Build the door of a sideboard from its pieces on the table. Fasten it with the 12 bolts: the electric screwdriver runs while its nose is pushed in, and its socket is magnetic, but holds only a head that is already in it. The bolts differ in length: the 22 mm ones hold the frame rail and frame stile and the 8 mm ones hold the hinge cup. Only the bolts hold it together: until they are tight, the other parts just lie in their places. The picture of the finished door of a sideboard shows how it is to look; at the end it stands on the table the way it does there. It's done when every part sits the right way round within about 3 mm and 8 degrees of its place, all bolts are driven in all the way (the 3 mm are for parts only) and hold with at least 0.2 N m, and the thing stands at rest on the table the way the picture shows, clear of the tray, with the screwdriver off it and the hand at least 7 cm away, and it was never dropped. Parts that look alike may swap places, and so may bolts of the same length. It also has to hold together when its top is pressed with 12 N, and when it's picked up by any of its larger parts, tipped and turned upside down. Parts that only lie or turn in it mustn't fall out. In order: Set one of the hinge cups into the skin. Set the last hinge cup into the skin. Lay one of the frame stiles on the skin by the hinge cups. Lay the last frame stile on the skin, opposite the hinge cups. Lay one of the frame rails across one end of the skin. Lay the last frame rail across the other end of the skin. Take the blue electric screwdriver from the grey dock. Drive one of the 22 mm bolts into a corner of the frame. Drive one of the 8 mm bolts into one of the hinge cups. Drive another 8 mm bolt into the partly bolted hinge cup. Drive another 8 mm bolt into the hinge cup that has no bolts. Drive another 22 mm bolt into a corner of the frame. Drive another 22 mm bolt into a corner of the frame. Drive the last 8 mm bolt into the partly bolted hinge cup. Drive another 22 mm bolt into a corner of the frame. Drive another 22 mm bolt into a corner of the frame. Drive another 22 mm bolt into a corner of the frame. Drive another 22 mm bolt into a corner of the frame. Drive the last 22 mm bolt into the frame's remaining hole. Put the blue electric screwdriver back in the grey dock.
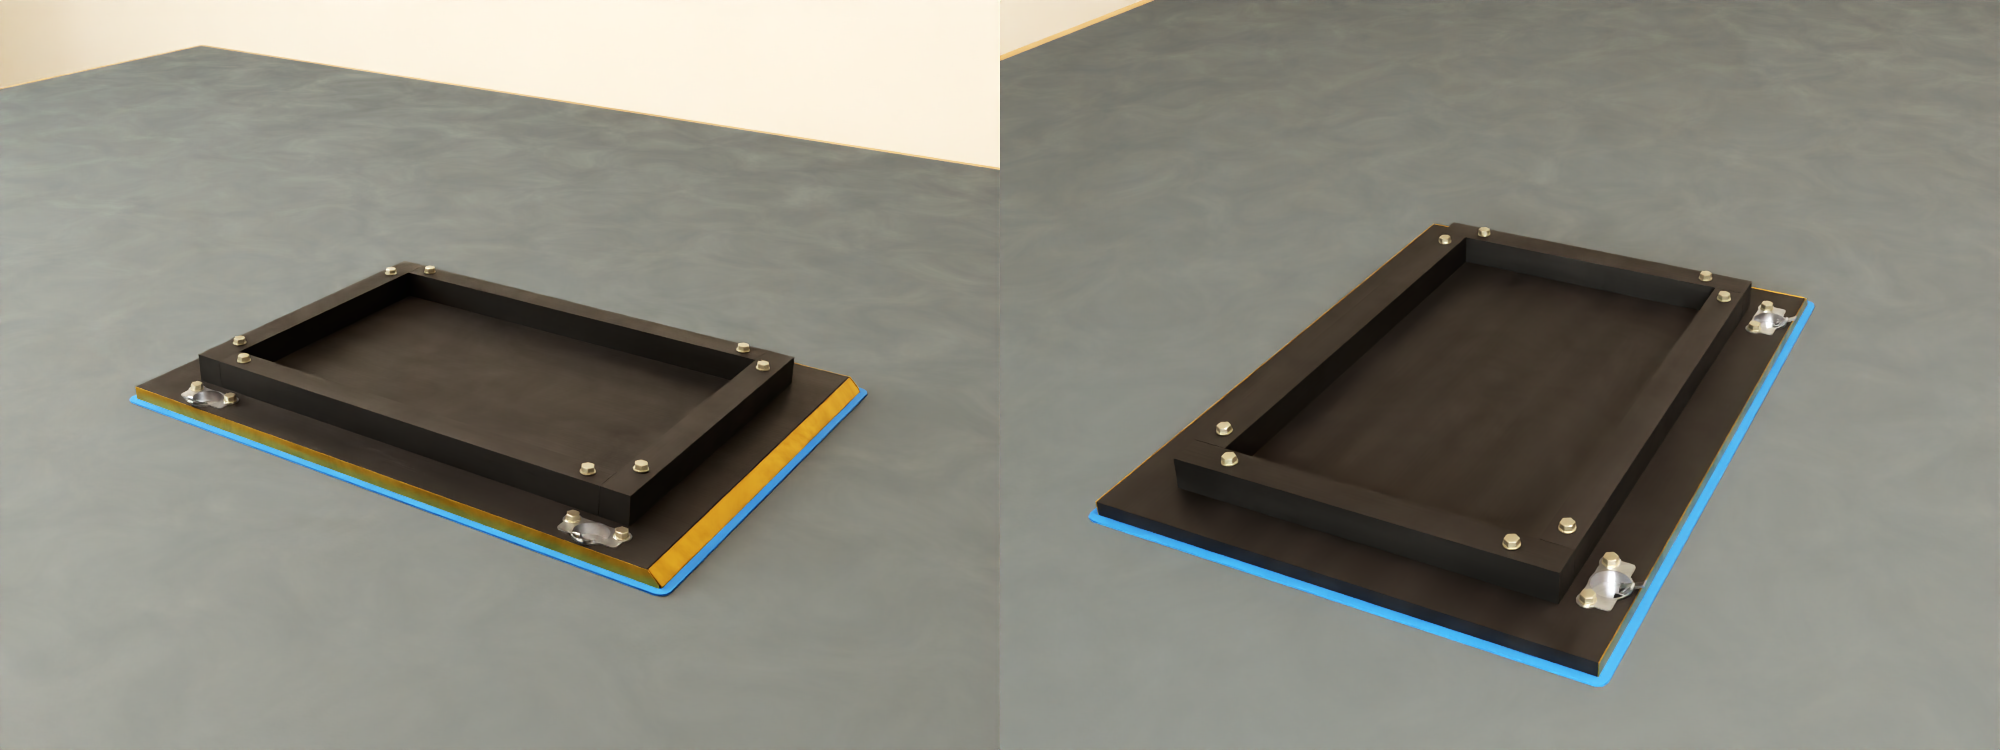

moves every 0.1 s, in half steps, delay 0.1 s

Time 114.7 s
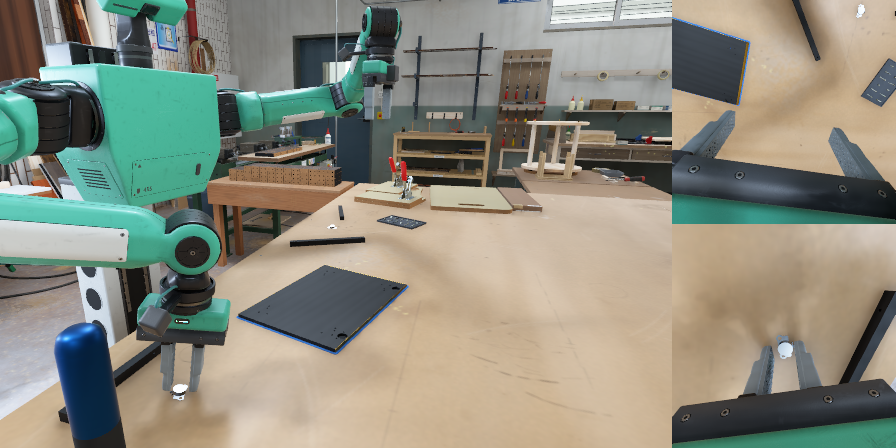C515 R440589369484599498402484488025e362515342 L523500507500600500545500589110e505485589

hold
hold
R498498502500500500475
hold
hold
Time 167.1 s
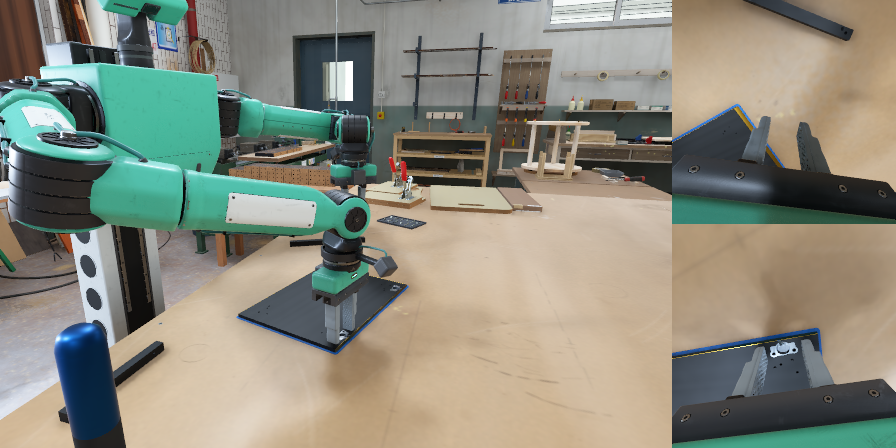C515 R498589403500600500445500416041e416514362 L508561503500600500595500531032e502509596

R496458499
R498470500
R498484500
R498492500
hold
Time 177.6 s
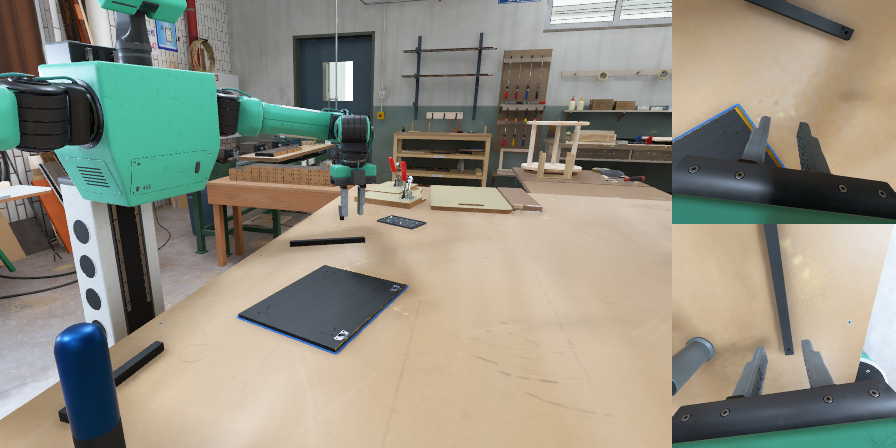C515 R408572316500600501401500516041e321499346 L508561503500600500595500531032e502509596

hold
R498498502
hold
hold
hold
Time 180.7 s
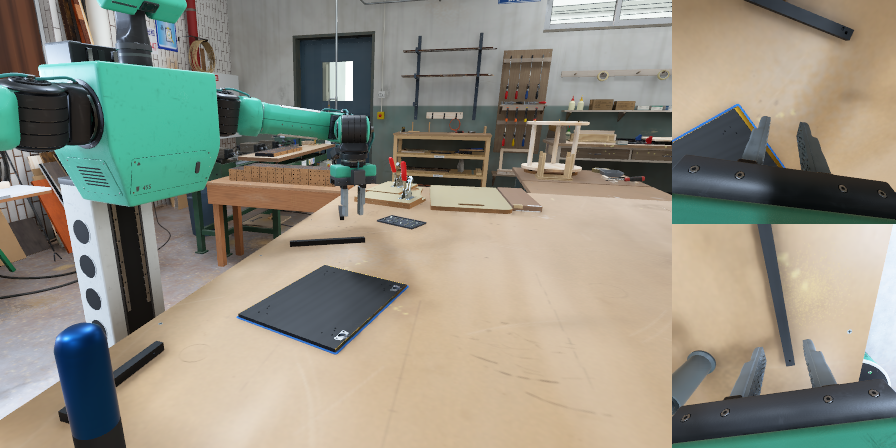C515 R407575312500600500402500518043e322500346 L508561503500600500595500531032e502509596

R495552483
R498544491
R498532498
R500520502
R500512502
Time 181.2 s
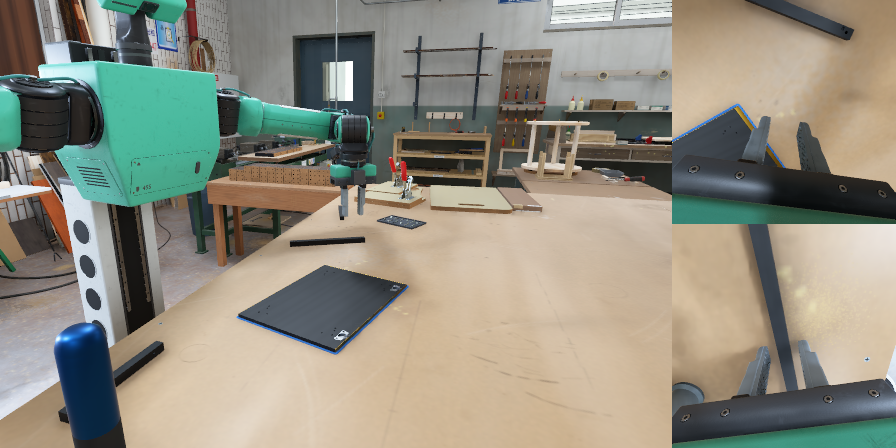C515 R406589308500600500402500519034e326502345 L508561503500600500595500531032e502509596

R500506502
hold
hold
R500498502498500498466
hold
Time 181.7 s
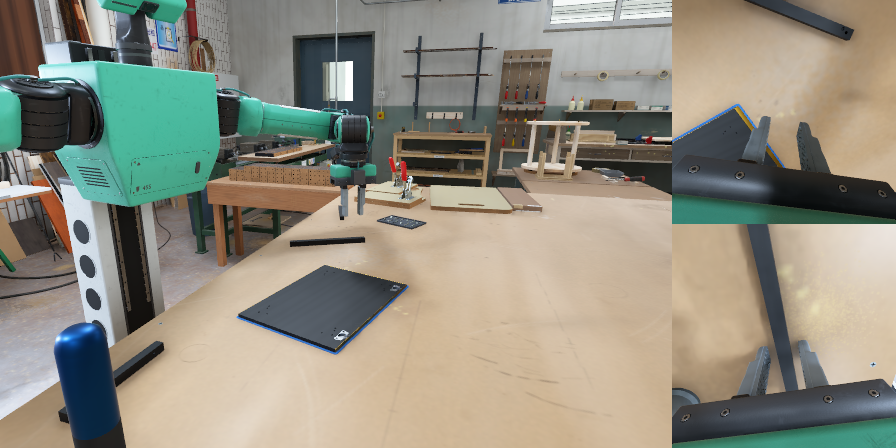C515 R406591308500600500402500519034e327503345 L508561503500600500595500531032e502509596

R498496502500500500500
hold
hold
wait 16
R500496502
R500490502
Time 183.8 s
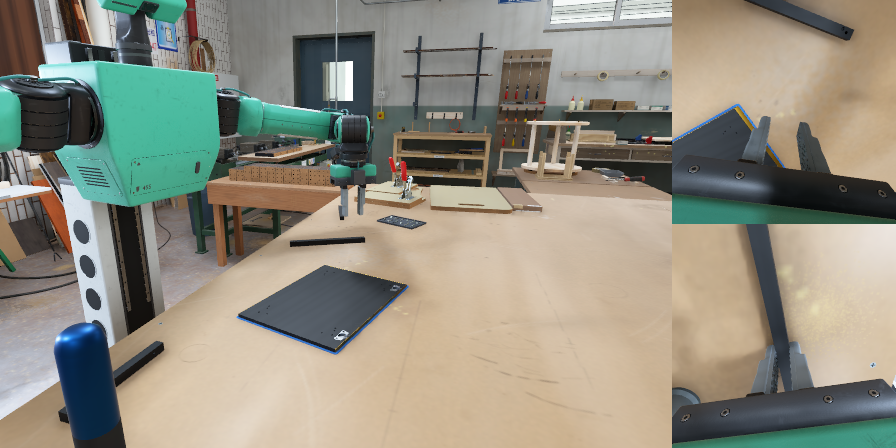C515 R406591308500600500402500519014e326503345 L508561503500600500595500531032e502509596

R500482502
R500470502
R501458504
R502448511
R504448521
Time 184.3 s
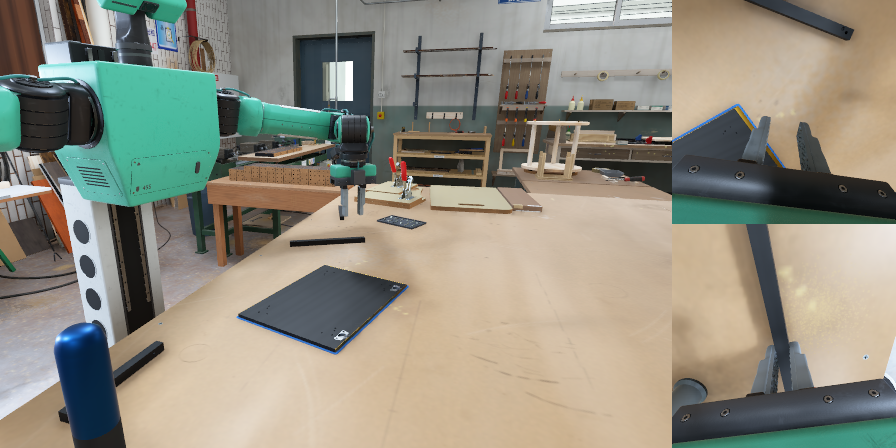C515 R407585308501600500402501519014e325501345 L508561503500600500595500531032e502509596

R511462549500502500500
R519478577500504500500
R524486595500506500500
R529490602500506500500
R534492603502506500500
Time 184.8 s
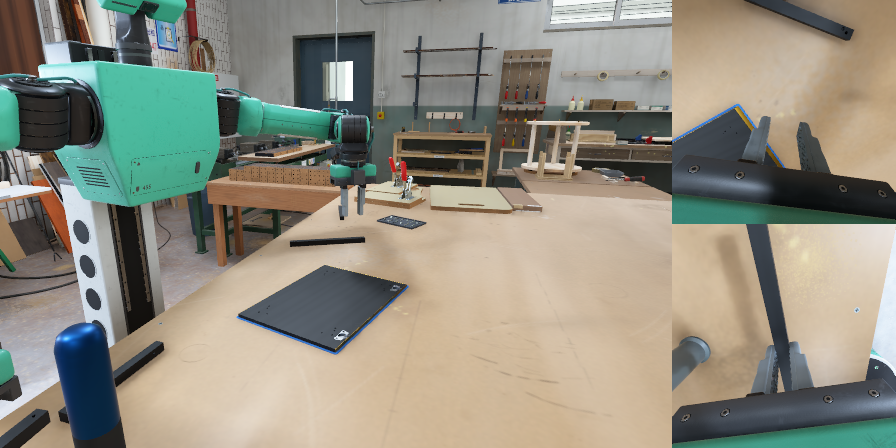C515 R411576324501600499402501522014e322500346 L508561503500600500595500531032e502509596

R544494598502506500500
R551494590500506500500e552508486
R555494580500506500500
R560494577500506500500
R565496574500506500500e580514487
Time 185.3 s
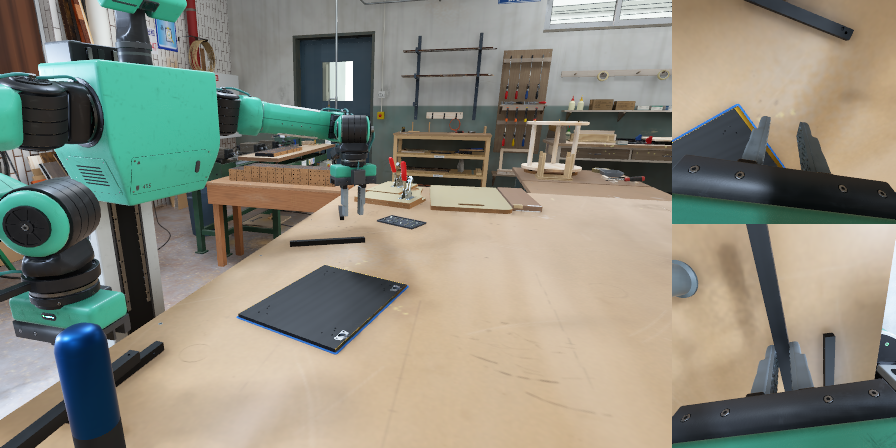C515 R424575349500600499404500527014e332502343 L508561503500600500595500531032e502508596

R571496571500506500500
R574496568500506498500
R574496570500506498500
R573494572500506500500
R573492574500506500500e600510508
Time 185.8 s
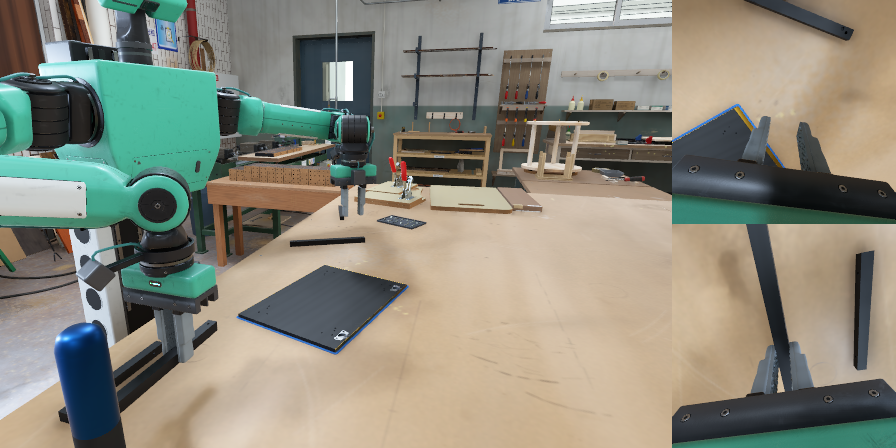C515 R444575368500600500406500533014e356507341 L508561503500600500595500531032e502509596

R575494574500506498500
R575494572500506498500
R575492572500506500500
R573494572500506500500
R573496572500506498500
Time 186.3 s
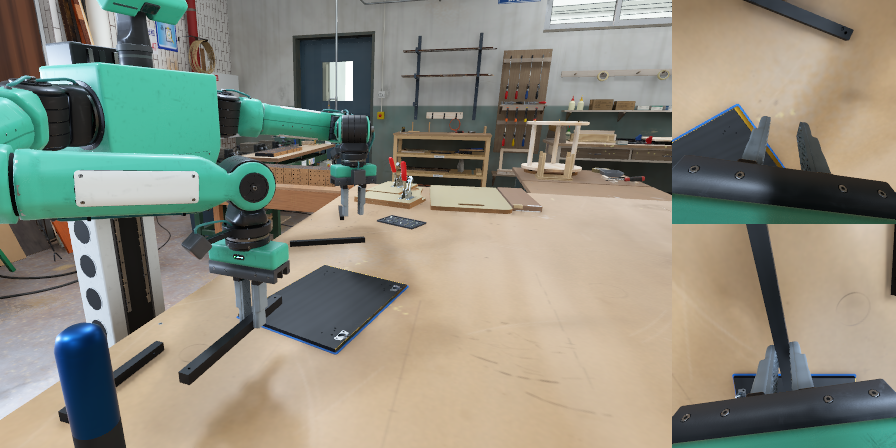C515 R466573387500600500408500539014e383510345 L508561503500600500595500531032e502509596

R575496574500508498500
R575494574
R575494572500506500500e591500555
R576494570500506500500
R575496572500506498500
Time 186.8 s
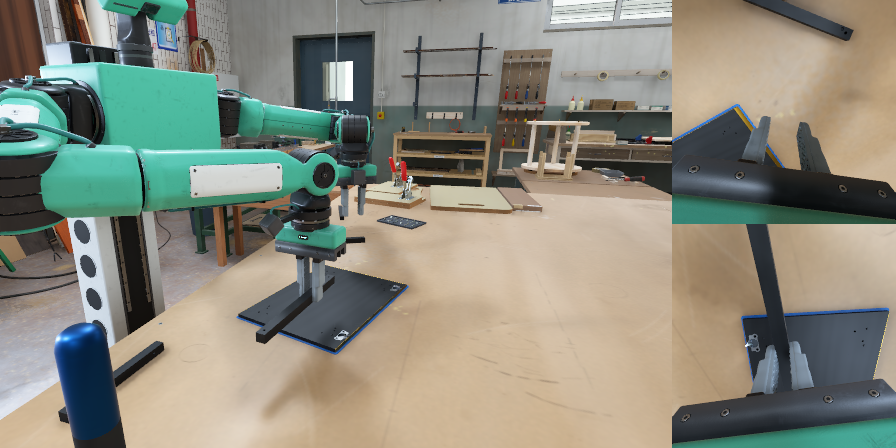C515 R487573407499600500411499545014e409512357 L508561503500600500595500531032e502509596

R575498572498506498500
R574494568498506498500
R574492568500506498500
R572492567500506498500
R570494567500506498500
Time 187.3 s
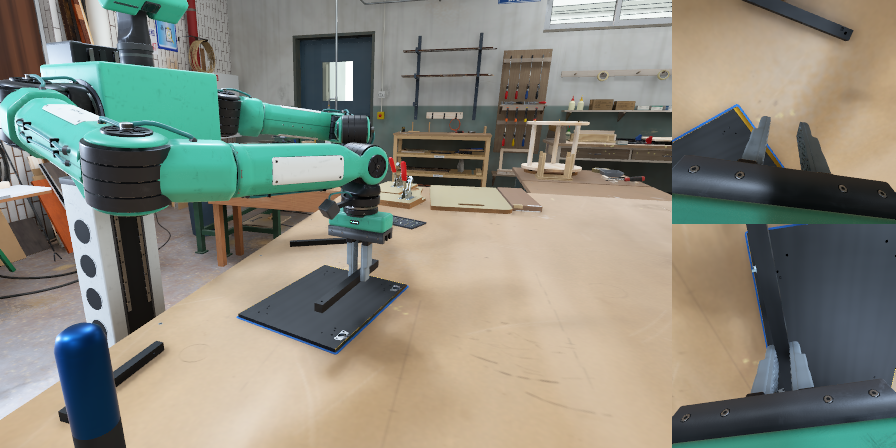C515 R509572426499600500413500550014e431512376 L508561503500600500595500531032e502509596

R559494561500506498500
R545496548
R531496531498502498500
R517496516
R505498505500502498500
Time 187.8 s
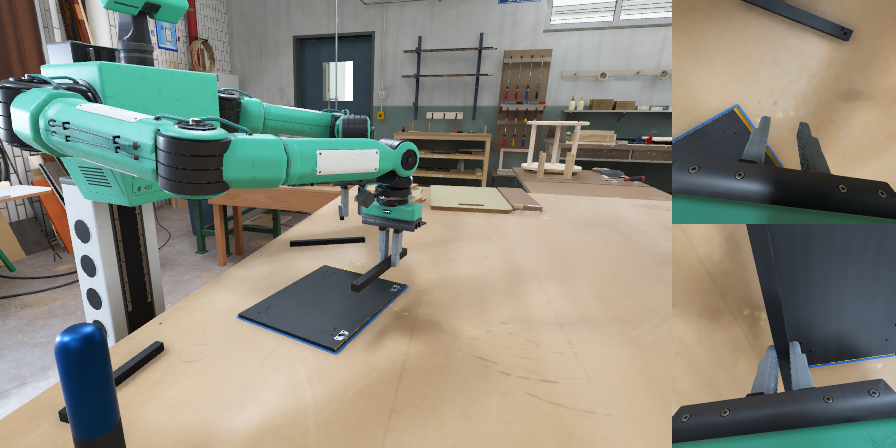C515 R525571441500600499416500554014e444511395 L508561503500600500595500531032e502509596

hold
hold
hold
hold
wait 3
R495502497
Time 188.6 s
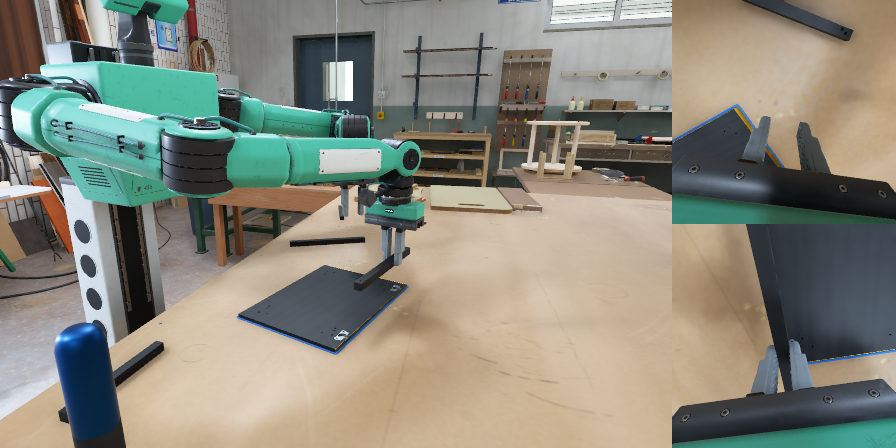C515 R526571442500600500416501554014e444511396 L508561503500600500595500531032e502509596

R489506494
R478516487
R469528484
R462536478
R456540475
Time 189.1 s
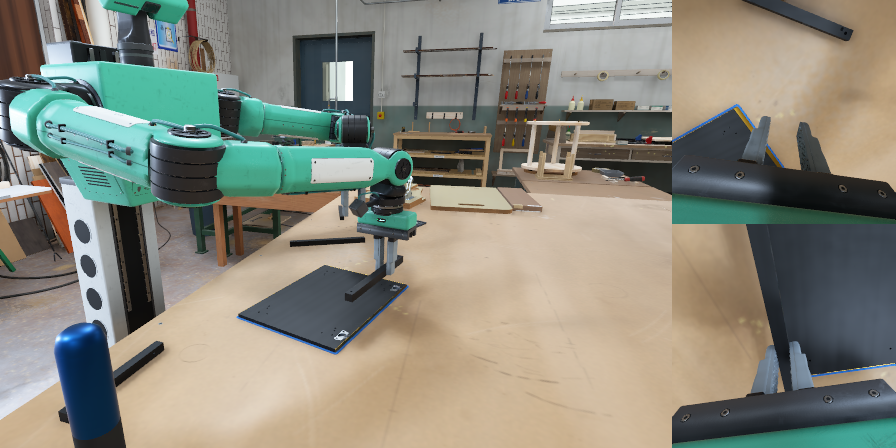C515 R521576439500600500416501554014e442514392 L508561503500600500595500531032e502509596

R463542480502500502500
R478538489
R488528498
R494520501
R498510500
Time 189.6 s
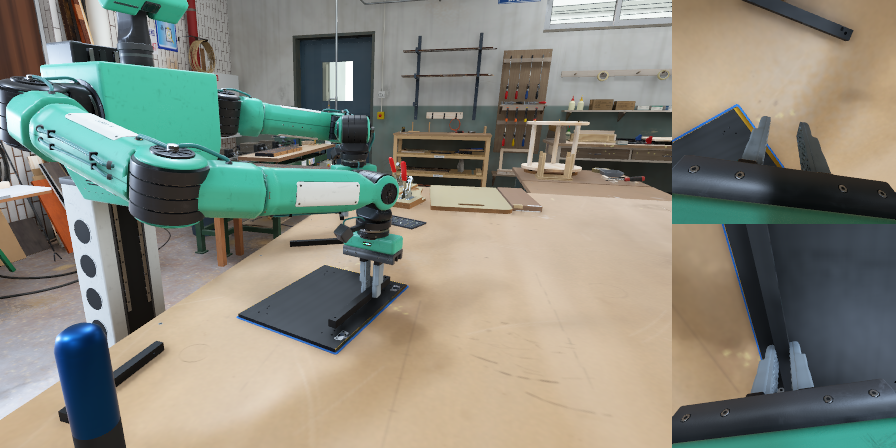C515 R514587436499600500416499554014e437519386 L508561503500600500595500531032e502509596

hold
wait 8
R496500499
R496502499
R496504499498500498500
R496502499
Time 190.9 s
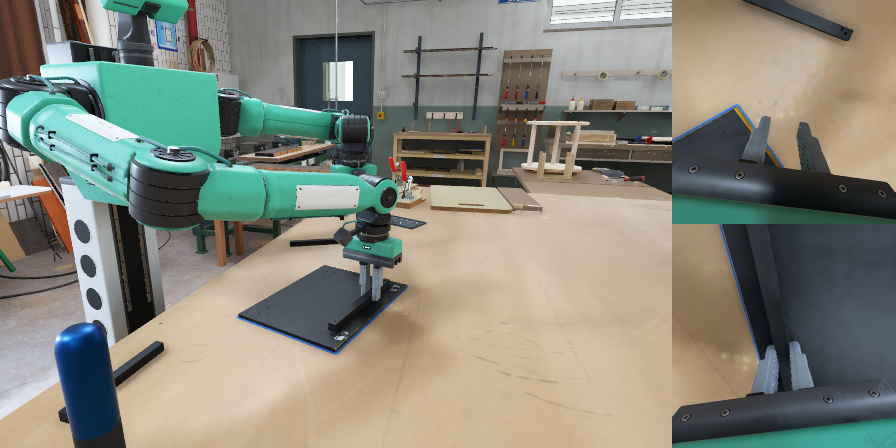C515 R514588436499600500416499554014e436520386 L508561503500600500595500531032e502509596

R496500499
R498500498
R500500498
R500500500
R498500502
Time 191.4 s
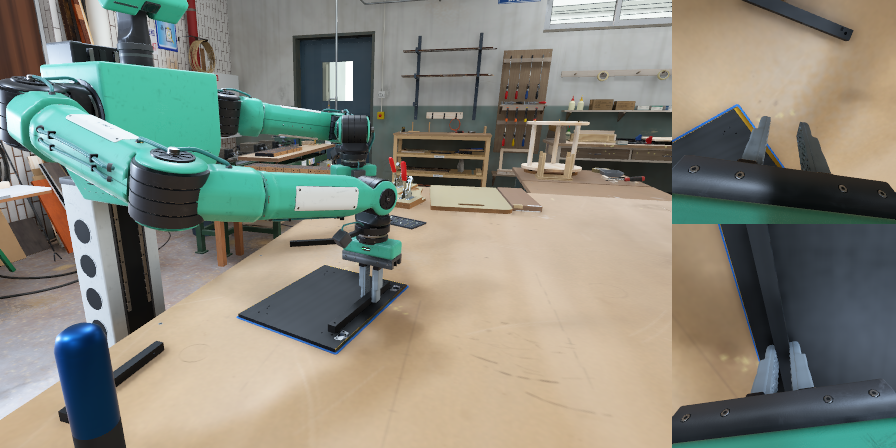C515 R514589436500600500416500554014e436521386 L508561503500600500595500531032e502509596

hold
R496500501
R494498501
R494498499
R495498497
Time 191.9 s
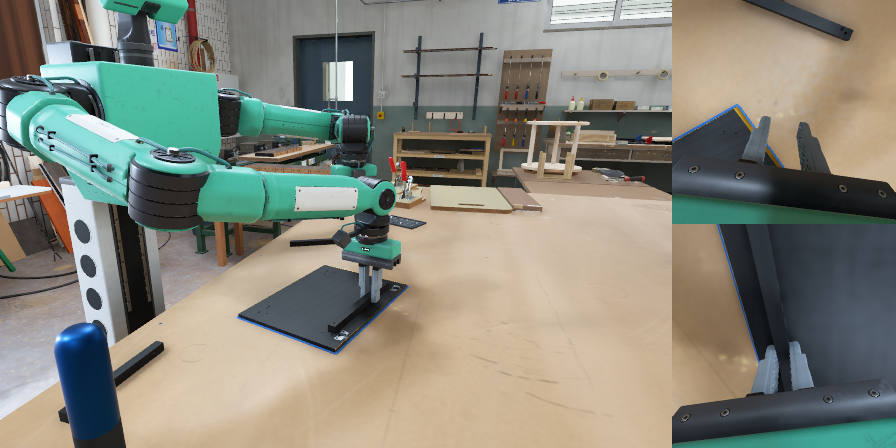C515 R514589436501600499416501554014e436521386 L508561503500600500595500531032e502509596

hold
R497498495
R499498496
R498500498
R498502500500498500500
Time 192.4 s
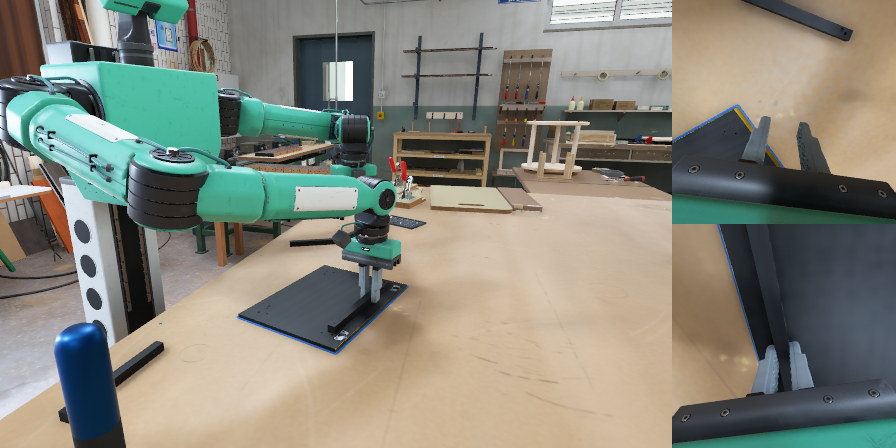C515 R514589436500600500416501554014e436521385 L508561503500600500595500531032e502509596

hold
hold
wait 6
R498500500500500500515
R498500500500500500513
hold
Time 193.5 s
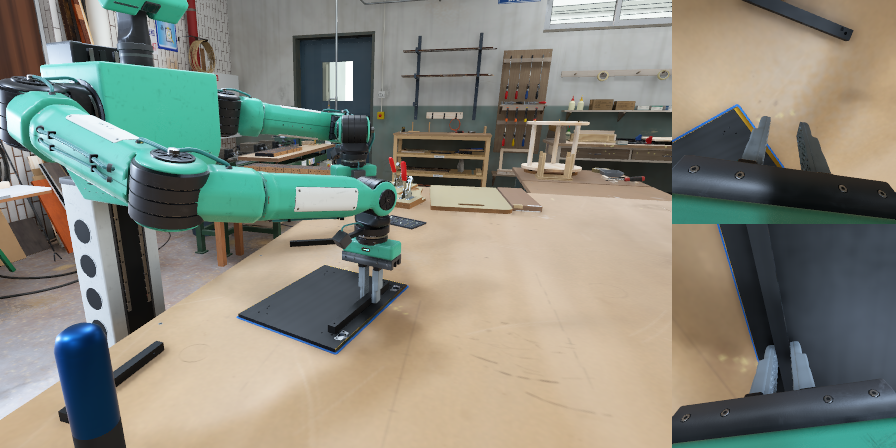C515 R514589436500600500416500554026e436521386 L508561503500600500595500531032e502509596

hold
R498494500
R498490500
R498484500
R496474499
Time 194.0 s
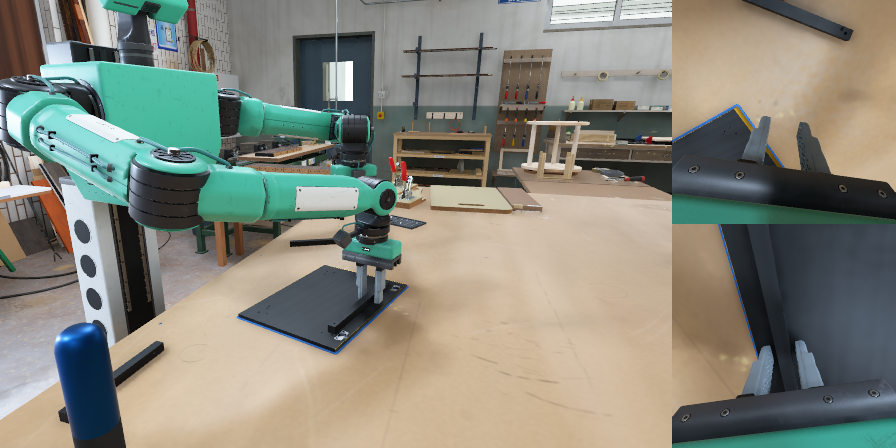C515 R514589436500600500416500554027e436520386 L508561503500600500595500531032e502509596

R496458499500500500509
R498430500
R500412500500500500509
R498416500
R498430500
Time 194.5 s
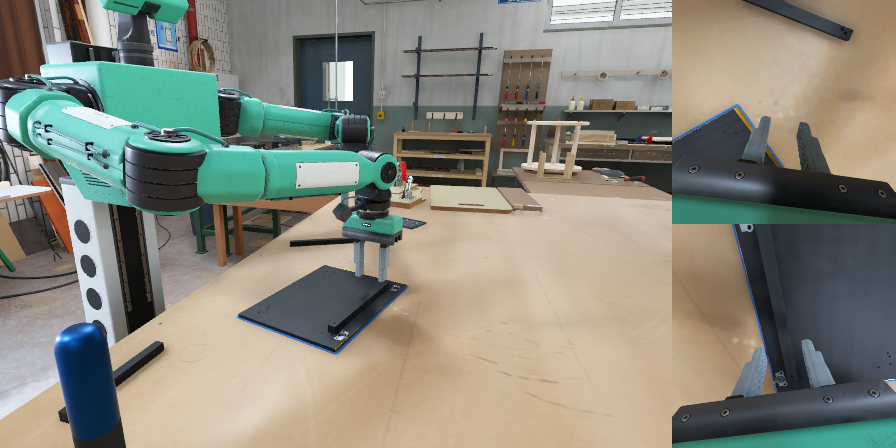C515 R514574436500600500416500554042e437513384 L508561503500600500595500531032e502509596

R498452500
R498470500
R496488499
R496496499500500500505
hold
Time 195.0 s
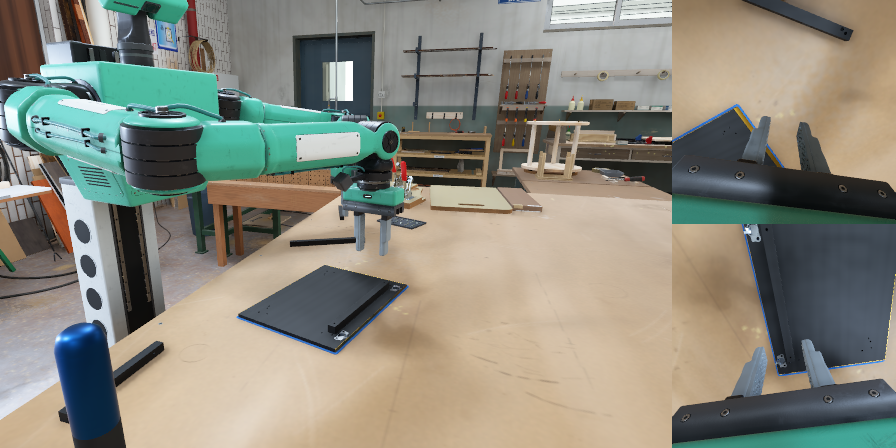C515 R514563436500600500416500554042e437507383 L508561503500600500595500531032e502509596

R498498500500500500497
hold
hold
hold
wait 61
L497500504500506500500
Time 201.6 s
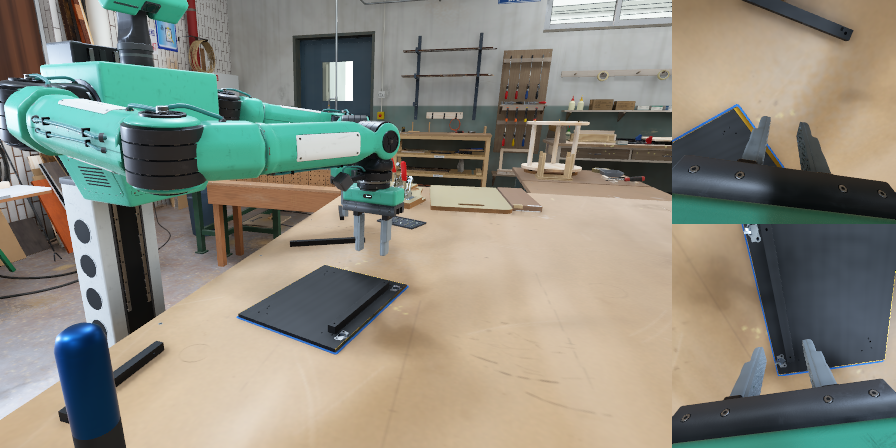C515 R514563436500600499416500554044e437507383 L508561503500600500595500531032e502509596

L496502507500512500504
L497504514500524500500
L500504522500534500500
L500508531500544500500
L499510535500554500500
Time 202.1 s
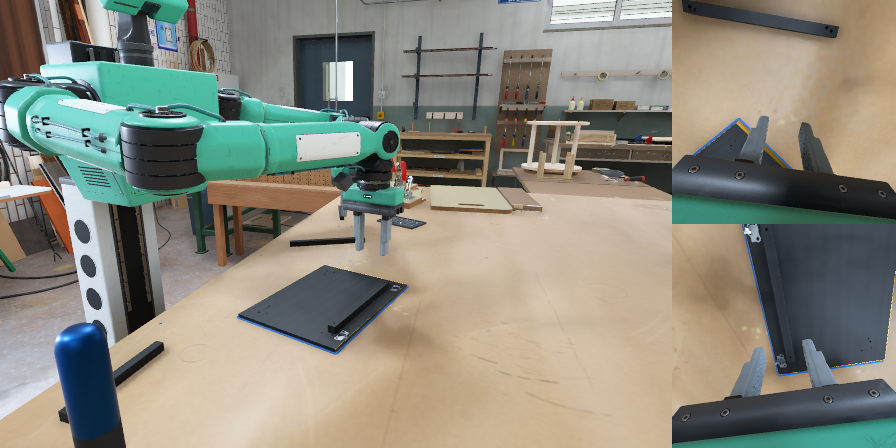C515 R514563436500600500416500554044e437507383 L509563507500600500600500510036e500509599

L498512538500558500500
L498512538500558500500
L499512536500558498500
L499512536500558498504e480490529
L496512540500558500500
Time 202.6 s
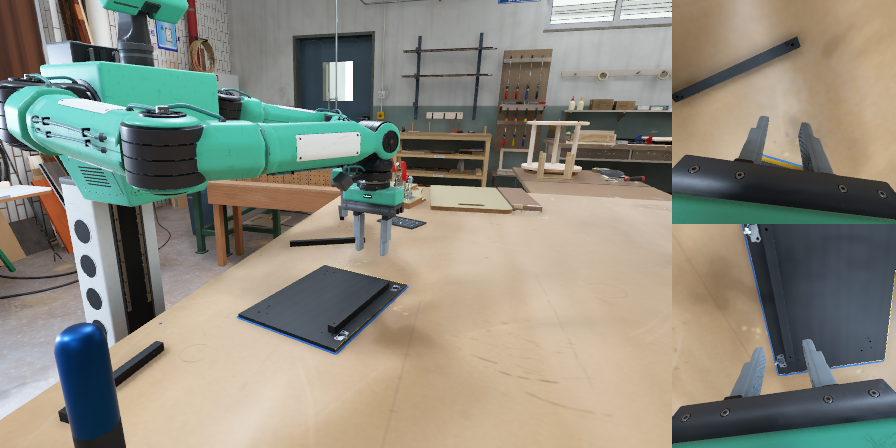C515 R514563436500600499416500554044e437507383 L509567518500600500590500456036e494508609

L496510538500558500500
L496512538502560500500
L498512538500558500500
L498510538500558500500
L499508536500554500500
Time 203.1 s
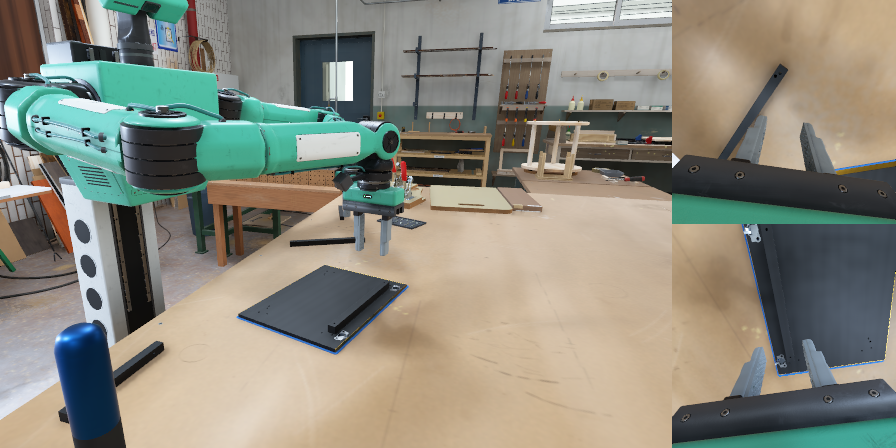C515 R514563436500600500416500554044e437507383 L509570529500600500552500415040e487506618

L498508528500548500500
L498506522500538498500
L497504514500524498500
L498502510500514500500
hold
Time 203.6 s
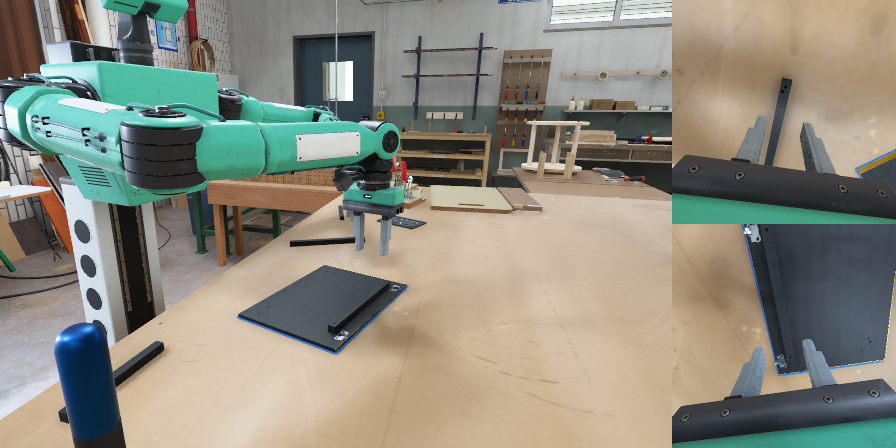C515 R514563436500600499416500554044e437507383 L509573535500600500519500402040e482505623

hold
hold
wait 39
L492500498
L486506499500500500497
L474518497500502500507
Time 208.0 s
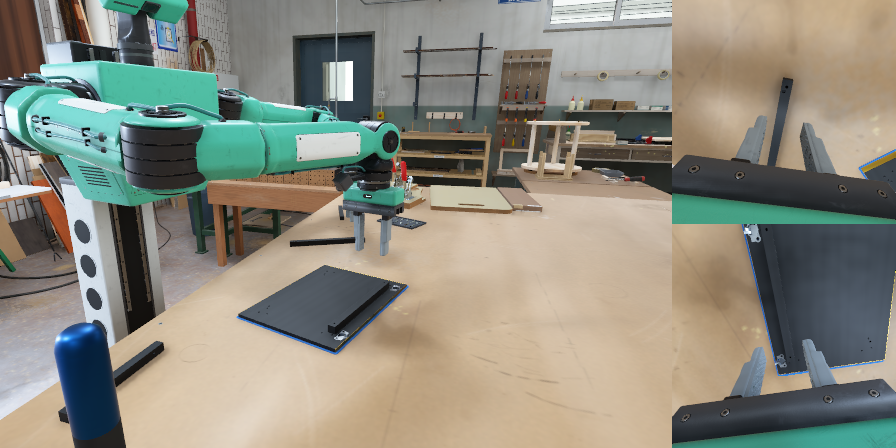C515 R514563436500600499416500554044e437507383 L509573536500600500518500402040e482505624

L462528494500502500497
L455538493
L447548491
L456546493
L476534495
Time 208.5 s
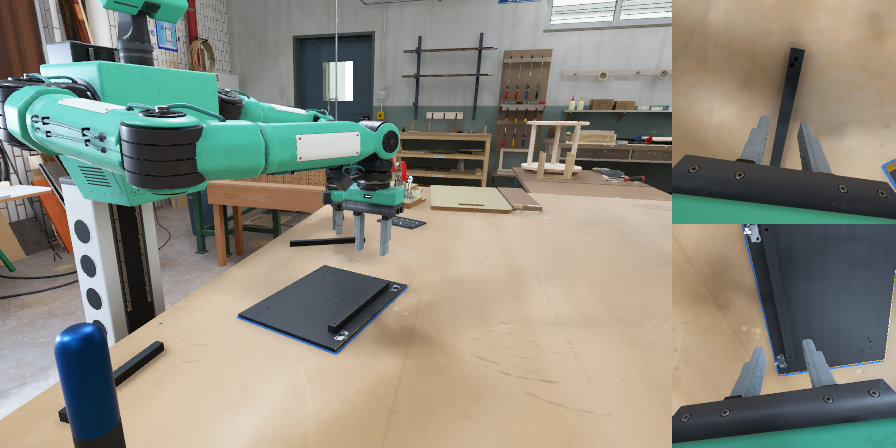C515 R514563436500600499416500554044e437507383 L498584534500600500517500401034e481508624

L490524498e507502493
L496518499
L500512500
L500508500
L500504500
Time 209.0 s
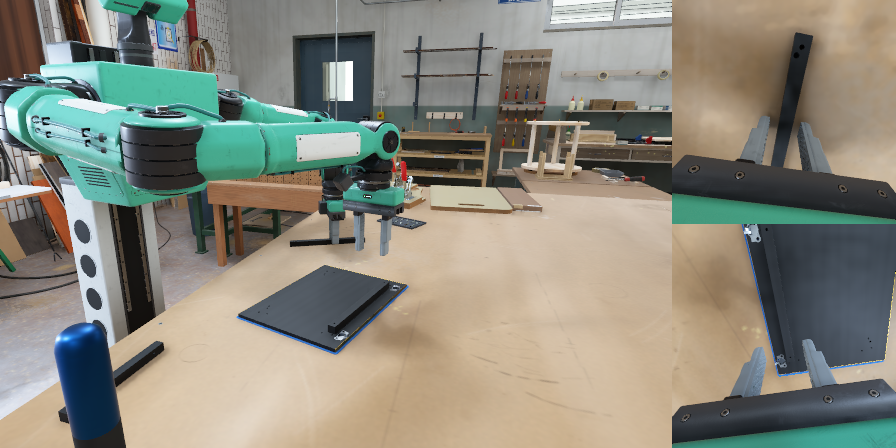C515 R514563436500600499416500554044e437507383 L496590534500600500517500401034e482509623

L498500500
hold
L498498500500500498466
L498498500
hold
